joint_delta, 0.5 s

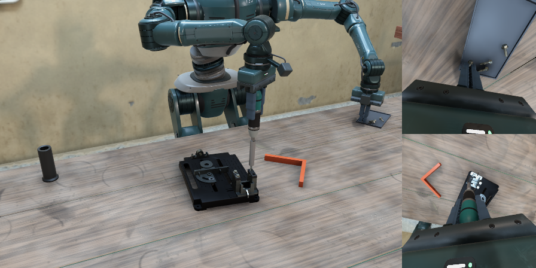R joints 92 25 -84 67 -91 97 12, 576 -159 254, 1 0 -100, 50 -87 0, 30. L joints 36 86 -69 100 -100 59 140, 330 484 15, 0 0 -100, 84 55 0, 4. Torso joints 396. Base. Camera 1364 -634 655, -82 34 -45, 38 92 0

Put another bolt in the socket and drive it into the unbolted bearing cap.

R494501498504497494503470 L499498499497499497500496 B500500500
